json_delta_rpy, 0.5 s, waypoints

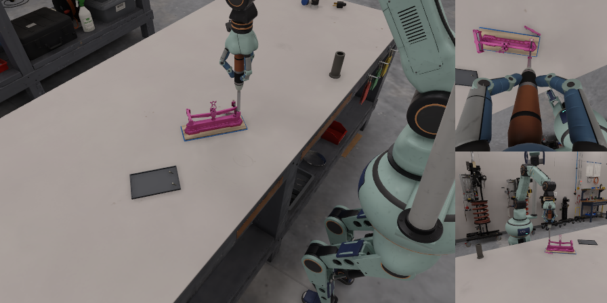R 498 37 232, 0 -1 -100, -87 -50 1, 23, tips 0 -25 144, 15 7 142, -15 7 143. Base. Camera -11 782 836, 41 -55 -73, -80 -60 -1

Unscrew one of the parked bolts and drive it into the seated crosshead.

{"arm": {"position": {"x": 2.4, "y": -2.9, "z": -0.4}, "rotation": {"roll": 0.0, "pitch": 0.0, "yaw": 34.9}, "grip": 0.05, "thumb": {"thumb_x": -1.0, "thumb_y": 28.5, "thumb_z": -16.0}, "index": {"index_x": -15.9, "index_y": -13.5, "index_z": -12.0}, "middle": {"middle_x": 21.0, "middle_y": -20.0, "middle_z": -19.0}}, "base": {"forward": 0.0, "left": 0.1, "turn_left": 0.0}}
